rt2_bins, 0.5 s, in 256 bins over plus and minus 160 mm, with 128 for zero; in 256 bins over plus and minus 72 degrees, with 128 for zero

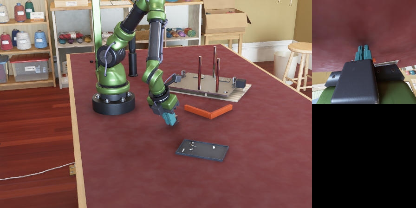R 172 -236 26, 36 32 -88, -67 75 0, 6. Camera -162 -1522 617, 20 91 -37, 98 -22 -1

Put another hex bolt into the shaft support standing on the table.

0 128 128 125 128 128 128 237
